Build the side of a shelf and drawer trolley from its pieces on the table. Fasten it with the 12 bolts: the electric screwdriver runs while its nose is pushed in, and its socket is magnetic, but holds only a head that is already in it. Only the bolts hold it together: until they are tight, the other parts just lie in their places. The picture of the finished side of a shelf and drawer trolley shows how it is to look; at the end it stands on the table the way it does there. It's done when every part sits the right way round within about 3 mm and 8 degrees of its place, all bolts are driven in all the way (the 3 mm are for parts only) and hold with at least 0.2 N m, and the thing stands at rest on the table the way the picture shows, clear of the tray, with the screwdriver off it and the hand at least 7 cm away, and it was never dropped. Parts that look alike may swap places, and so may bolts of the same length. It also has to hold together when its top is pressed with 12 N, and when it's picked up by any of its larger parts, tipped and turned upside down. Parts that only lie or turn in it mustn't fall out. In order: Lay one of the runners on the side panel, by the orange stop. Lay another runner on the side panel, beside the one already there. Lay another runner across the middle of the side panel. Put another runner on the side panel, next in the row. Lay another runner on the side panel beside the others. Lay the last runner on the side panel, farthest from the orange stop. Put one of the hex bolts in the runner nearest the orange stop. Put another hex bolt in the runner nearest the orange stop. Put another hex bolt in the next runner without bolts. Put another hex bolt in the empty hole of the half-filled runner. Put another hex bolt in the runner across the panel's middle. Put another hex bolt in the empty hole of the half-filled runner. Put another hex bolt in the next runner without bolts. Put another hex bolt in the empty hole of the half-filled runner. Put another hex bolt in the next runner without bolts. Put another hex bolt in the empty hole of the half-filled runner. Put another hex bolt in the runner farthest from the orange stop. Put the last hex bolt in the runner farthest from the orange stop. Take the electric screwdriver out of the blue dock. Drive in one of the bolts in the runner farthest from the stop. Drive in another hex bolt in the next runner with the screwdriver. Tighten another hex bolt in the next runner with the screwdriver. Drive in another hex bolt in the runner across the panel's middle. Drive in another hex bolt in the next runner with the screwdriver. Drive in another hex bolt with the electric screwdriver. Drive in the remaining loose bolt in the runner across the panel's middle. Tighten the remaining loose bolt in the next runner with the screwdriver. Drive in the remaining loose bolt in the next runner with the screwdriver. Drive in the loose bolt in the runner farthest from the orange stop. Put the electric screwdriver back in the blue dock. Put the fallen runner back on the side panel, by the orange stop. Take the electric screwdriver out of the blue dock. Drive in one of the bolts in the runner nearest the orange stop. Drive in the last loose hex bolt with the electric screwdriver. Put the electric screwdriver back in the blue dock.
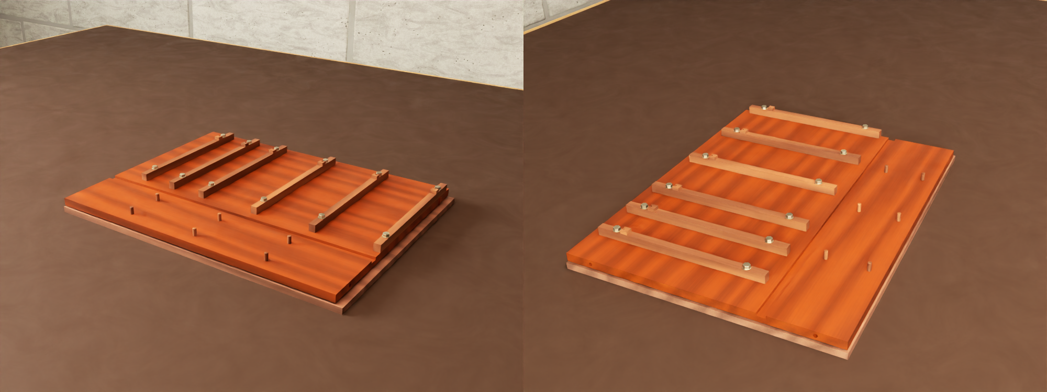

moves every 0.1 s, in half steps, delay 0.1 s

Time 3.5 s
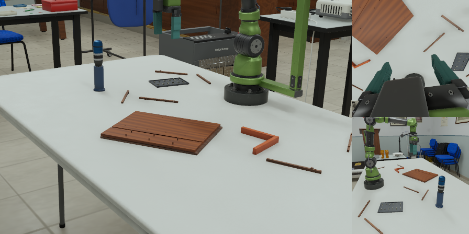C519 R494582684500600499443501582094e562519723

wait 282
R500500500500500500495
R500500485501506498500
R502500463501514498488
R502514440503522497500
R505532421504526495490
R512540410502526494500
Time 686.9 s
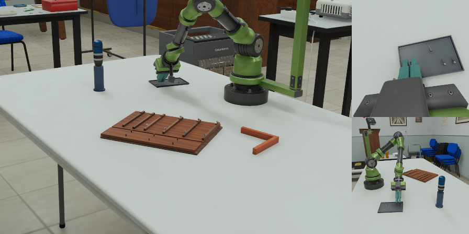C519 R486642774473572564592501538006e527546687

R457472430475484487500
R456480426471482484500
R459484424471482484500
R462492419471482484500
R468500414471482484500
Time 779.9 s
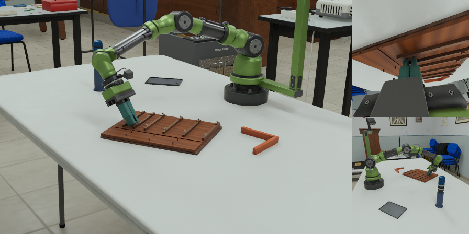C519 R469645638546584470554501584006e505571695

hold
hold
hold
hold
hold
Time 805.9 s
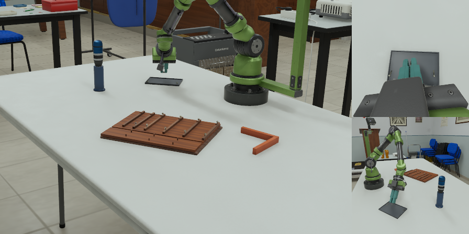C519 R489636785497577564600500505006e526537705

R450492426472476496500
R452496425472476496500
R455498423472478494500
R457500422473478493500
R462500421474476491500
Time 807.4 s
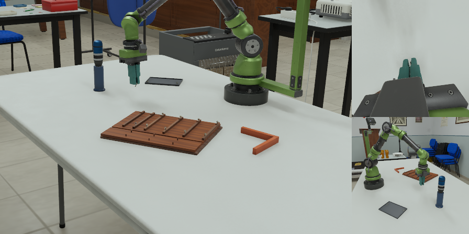C519 R464634715509599491574500567006e523535720

R509500407481478480500
R517500409481478478500
R523502409481476478500
R525502407483476479500
R528502406485478477500
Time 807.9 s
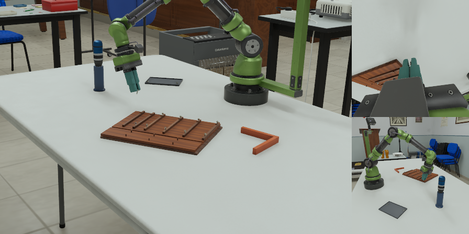C519 R468634690532592478557500582006e515543717

R529502410486478475500
R531504417485478477500
R529514433489482480500
R522524452494488486500
R512520472496494493500
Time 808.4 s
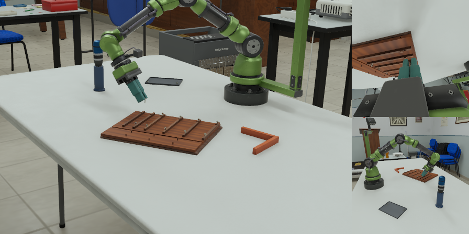C519 R475636670552582476541500591006e509552710

R505510489
hold
R499500502500500500500
hold
hold
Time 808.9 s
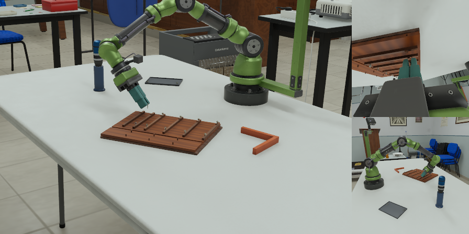C519 R477638666556580476539500592006e507556708

hold
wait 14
R507508498
R516518496
R518520495499500502500
R516514496
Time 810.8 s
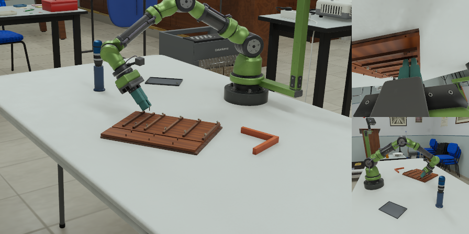C519 R479641665555580476539500592006e508555708

R509508498
hold
hold
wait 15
R502504501
R502508501
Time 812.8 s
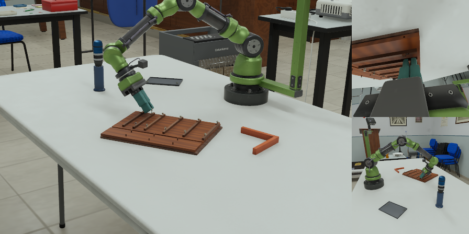C519 R481642665555580476539501592006e508555708

hold
hold
hold
hold
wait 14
R500504500
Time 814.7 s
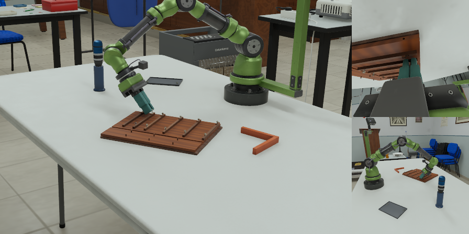C519 R481643665555580476539501592006e508555708

hold
R499502502
hold
hold
hold
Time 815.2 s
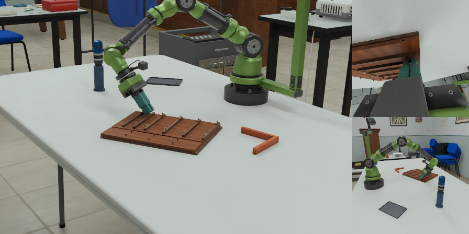C519 R481644665555580476539501592006e508555708

hold
hold
hold
hold
hold
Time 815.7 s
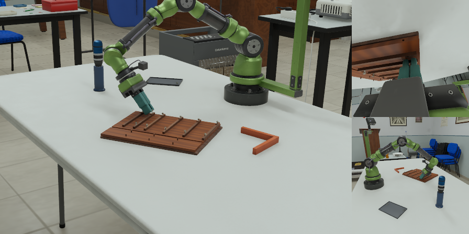C519 R481644665555580476539501592006e508555708

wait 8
R500502500502500501500
R501502498503500505500
R501502498502500507500
R501500498502500507500
R501500498502500507500
hold
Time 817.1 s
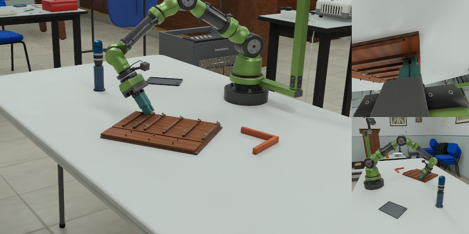C519 R481644665552583478539500592006e509553707

R500500500502500501515
R500500500500500500506
R500500500500500500500
hold
hold
